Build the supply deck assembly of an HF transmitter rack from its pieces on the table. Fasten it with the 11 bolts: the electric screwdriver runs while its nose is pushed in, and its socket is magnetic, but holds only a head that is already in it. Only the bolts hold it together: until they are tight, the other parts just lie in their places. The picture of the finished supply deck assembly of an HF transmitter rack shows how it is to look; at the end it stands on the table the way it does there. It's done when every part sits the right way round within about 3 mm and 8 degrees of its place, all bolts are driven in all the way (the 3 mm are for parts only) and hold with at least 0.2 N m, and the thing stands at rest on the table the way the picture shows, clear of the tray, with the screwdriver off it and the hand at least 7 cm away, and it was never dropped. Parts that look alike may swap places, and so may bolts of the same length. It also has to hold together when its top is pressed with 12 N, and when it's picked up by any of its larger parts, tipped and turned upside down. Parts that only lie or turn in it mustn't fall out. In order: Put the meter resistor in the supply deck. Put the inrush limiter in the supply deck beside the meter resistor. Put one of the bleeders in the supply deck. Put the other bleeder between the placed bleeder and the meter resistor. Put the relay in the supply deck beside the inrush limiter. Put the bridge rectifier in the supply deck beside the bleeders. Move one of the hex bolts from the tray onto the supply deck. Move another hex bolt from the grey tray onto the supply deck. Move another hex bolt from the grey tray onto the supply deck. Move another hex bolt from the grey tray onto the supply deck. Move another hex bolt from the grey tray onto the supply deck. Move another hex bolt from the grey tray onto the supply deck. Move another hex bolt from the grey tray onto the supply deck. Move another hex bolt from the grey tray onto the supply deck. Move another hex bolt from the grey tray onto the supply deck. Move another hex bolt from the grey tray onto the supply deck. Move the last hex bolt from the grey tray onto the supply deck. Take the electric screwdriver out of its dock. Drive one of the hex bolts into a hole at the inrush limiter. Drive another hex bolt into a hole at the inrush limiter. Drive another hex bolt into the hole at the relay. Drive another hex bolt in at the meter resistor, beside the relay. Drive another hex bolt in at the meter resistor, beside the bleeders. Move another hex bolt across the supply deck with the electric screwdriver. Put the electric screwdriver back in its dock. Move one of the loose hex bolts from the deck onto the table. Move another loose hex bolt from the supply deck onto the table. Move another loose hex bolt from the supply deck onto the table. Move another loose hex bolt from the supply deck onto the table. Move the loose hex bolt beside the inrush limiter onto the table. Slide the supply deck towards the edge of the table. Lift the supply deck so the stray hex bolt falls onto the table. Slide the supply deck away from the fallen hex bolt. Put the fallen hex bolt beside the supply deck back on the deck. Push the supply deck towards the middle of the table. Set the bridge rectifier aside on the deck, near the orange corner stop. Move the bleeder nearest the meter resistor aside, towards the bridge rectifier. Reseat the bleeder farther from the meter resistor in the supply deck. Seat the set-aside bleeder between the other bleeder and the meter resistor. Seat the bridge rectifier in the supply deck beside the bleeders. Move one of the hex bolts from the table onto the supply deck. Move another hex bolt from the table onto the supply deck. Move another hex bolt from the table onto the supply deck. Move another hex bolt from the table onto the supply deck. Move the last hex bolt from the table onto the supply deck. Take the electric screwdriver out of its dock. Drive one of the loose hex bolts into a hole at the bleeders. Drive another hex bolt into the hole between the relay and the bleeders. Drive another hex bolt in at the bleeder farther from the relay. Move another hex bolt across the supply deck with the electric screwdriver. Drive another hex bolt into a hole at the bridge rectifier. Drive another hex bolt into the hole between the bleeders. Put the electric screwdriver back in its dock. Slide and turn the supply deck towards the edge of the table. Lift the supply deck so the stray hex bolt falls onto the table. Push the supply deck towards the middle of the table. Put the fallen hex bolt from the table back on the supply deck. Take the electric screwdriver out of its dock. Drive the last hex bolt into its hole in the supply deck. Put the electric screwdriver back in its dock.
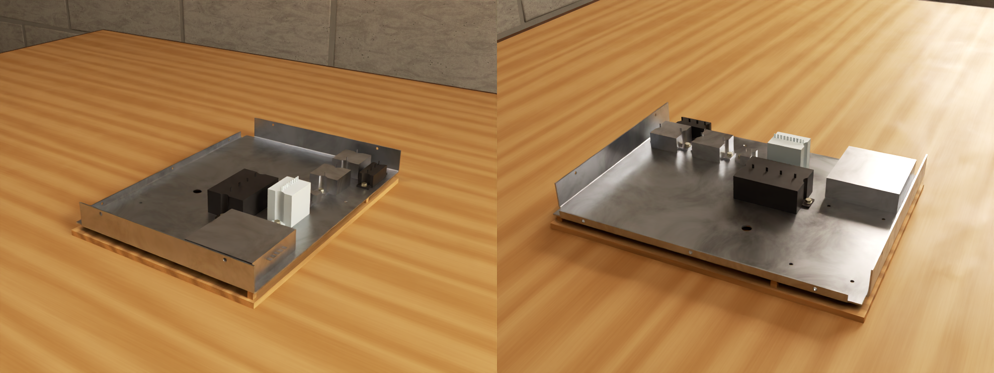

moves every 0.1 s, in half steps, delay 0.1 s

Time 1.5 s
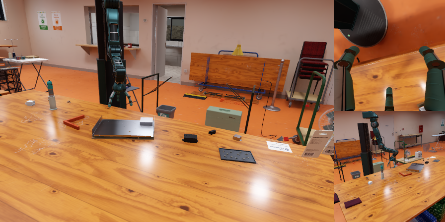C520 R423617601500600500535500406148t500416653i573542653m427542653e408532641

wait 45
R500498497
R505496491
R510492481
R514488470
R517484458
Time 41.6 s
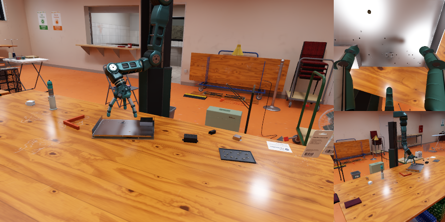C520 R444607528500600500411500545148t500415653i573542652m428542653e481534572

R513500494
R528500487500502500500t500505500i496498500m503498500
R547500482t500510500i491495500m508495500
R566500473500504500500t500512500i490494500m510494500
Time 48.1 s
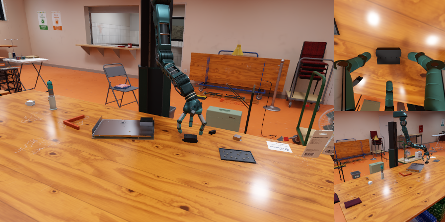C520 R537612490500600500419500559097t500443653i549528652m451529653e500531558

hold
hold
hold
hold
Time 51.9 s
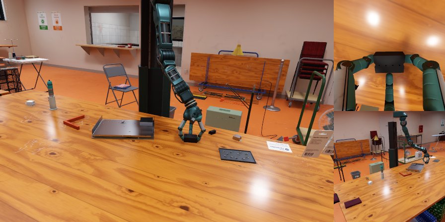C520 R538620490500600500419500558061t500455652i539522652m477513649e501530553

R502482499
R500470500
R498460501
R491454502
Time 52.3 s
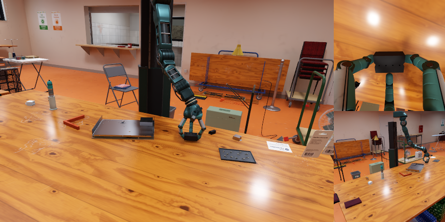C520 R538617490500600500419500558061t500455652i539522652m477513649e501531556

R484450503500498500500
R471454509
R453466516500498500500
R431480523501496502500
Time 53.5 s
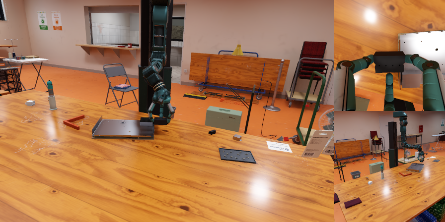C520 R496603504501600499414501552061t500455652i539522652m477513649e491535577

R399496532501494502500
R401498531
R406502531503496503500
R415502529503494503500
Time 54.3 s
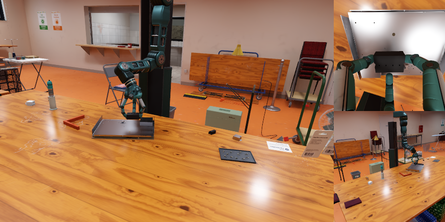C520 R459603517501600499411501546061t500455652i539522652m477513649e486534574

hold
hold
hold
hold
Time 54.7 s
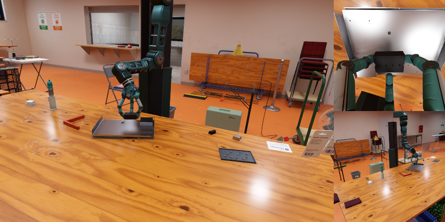C520 R457603517500600500411500545061t500455653i539522652m477513649e485534573

hold
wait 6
R500502500
R500508500
R500514500
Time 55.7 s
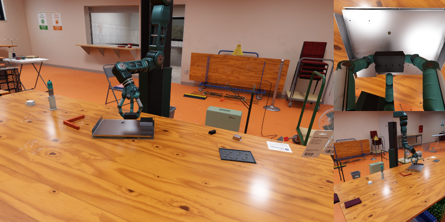C520 R457604517500600500411500545061t500455653i539522652m477513649e485534573

R500522500503500500500i482491496
R501530502504502502500i482491496
R500534500504502502500i482491496
R500532500i483491496
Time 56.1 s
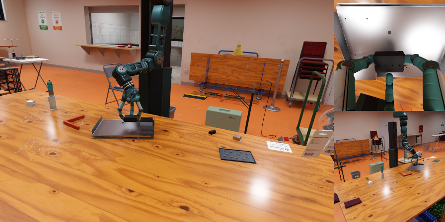C520 R457608517499600502411499546061t500455653i538522652m477513649e484534572

R499526498i483491496
R500520497500500500500i483491496
R500510497i482491496
R500504500i482491496
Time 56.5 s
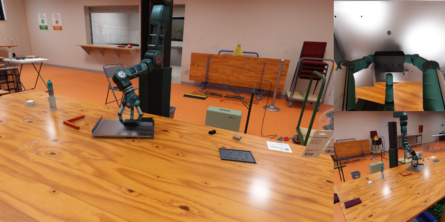C520 R457614517499600503411498546061t500455653i538522652m477513649e483534570

Ri482491496
Ri482491496
Ri483491496
Ri483491496
Ri482491496
Ri482491496
Ri482491496
Ri482491496
Ri482491496
R500502500i482491496
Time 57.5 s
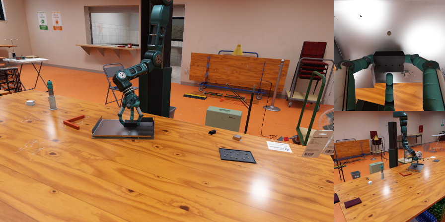C520 R457615517499600503411498546061t500455653i538522652m477513649e482534570

R500506500i482491496
R500508497i482491496
R502506496i482491496
Ri482491495
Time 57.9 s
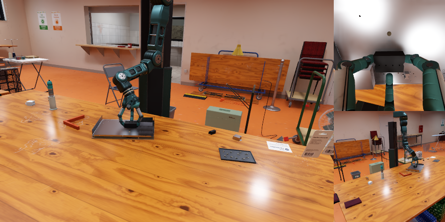C520 R457616517499600503411498546061t500455653i538522652m477513649e482533569

R504500499i482491496
R504502502i482491496
R503502503i482491496
R501502504i482491495
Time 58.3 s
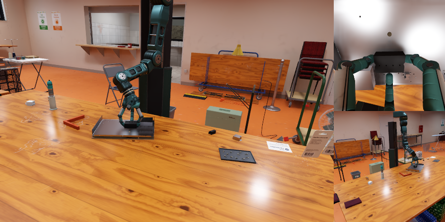C520 R457616517499600503411498546061t500455653i539522652m477513649e482533569

R498500504i482491495
R494500502i482491495
R493500498i482491496
R495500497i482491495
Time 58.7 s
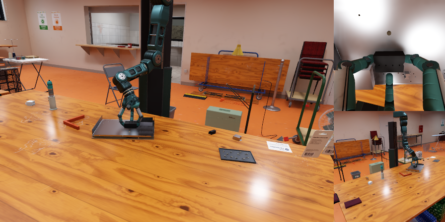C520 R457616517500600503411498546061t500455653i538522652m477513649e482533569

R498500494i483492496
R501500494i483492496
R502500496i483492496
R503500500i483491496
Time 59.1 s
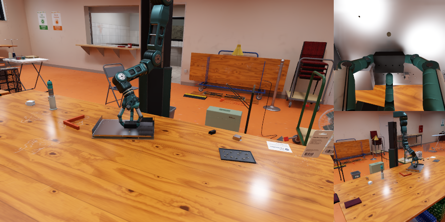C520 R457616516499600503411498546061t500455653i538522652m477513649e481533569

R504500502i483491496
R501500504i483491495
R498500504i482491495
Ri483491495
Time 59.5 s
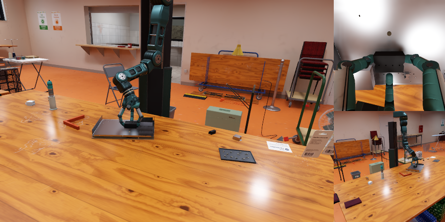C520 R457616517499600503411498546061t500455653i538522652m477513649e482533569

R498502501i483491496
Ri483491496
Ri483491496
Ri483491496
Ri483491496
Ri483491496
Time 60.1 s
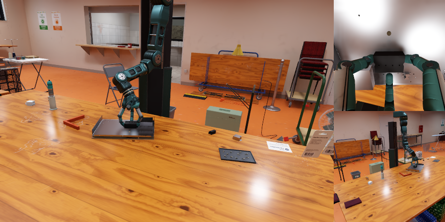C520 R457616517499600503411498546062t500453653i539523652m477513649e482533569

Ri483491496
Ri483491496
Ri483491496
Ri483491496
Rt500512498i485493497
Rt500505499i494497499
Rt500499500i501500500
Rt500499500m499501500
Rt500499500i501501500m498501500
Rt500498500i502501500m497502500
hold
R502500499m496502501
Rm489506502
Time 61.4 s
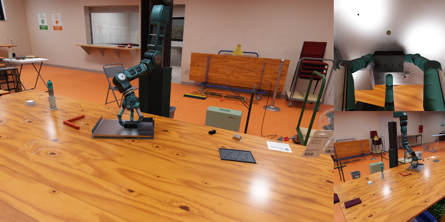C520 R457617517499600503411498546068t500451653i541524652m474515649e482533569

Rm486508503
Rt500501500m488507502
R499498498
Rt500500499i501501500m496502500
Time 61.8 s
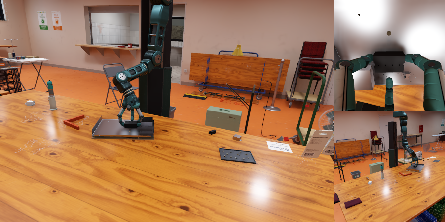C520 R457617517499600503411498546078t500451653i541524652m461523652e482533569

Rt500496500i504502500m495503500
hold
hold
hold
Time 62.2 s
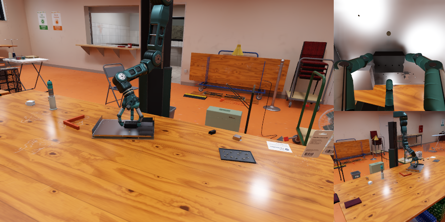C520 R457616517499600503411498546087t500448653i545526652m456526652e482533569

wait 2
R502498499
R502494499
R500486500
R500476500
R500468500
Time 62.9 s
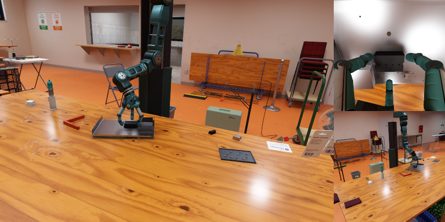C520 R457615517499600503411498546087t500448653i545526652m455526652e482534569

R500466500
R501470502
R501478502
R502488499
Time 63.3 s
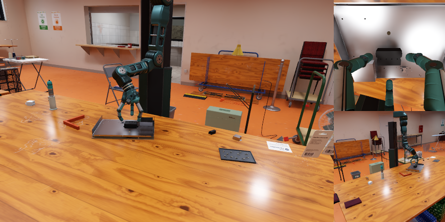C520 R457608517499600503411498546087t500448653i545526652m455526652e484534571

hold
hold
hold
hold
hold
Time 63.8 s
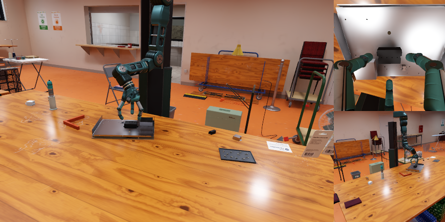C520 R457607517499600503411498546087t500448653i545526652m455526652e484534571

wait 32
R507496499
R519492497500498500500t500502499i498499500m502499500
R535486495500494500500t500507500i494496500m506496500
R549480493500490500500t500512500i490494500m511494500
R569474492500488500500t500512500i490494500m510494500
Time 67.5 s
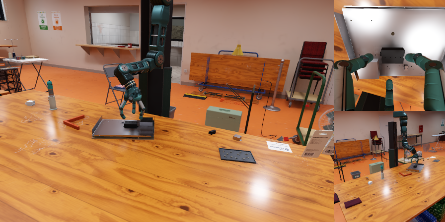C520 R461605516499600503411498545082t500450652i543525652m457525652e486534573

R583470488500486500500t500502500i498499500m502499500
R592468486500484497500t500505499i493496499m507496499
R596466488500482497500t500510498i488493497m512493497
R599464491499484498500t500512497i485491496m515491496
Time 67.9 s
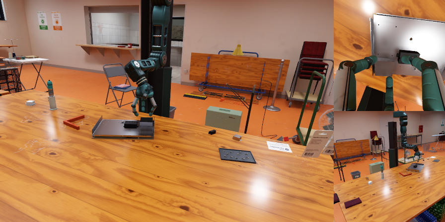C520 R477599514499600503406498535064t500460652i535520652m466520652e490534577

R600460492499484498500t500510498i488493497m512493497
R601462494499484498500t500495502i506504503m493504503
R600464492500484497500
R600464489500484497500
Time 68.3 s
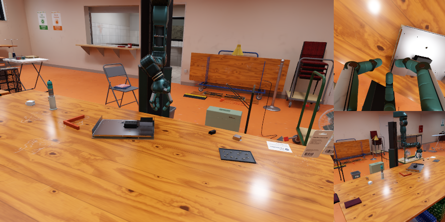C520 R498591512498600502403498524037t500471651i522513650m478513650e491535580

R599464485497482497500
R599464485497482497500
R601462487500484497500
R601460487500484497500
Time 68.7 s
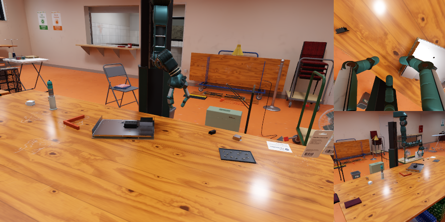C520 R519584509498600501401498511055t500464652i531518653m469518653e492534575

R595460486500484497500
R591460484500484497500
R591460484500484497500
R595462486499482498500
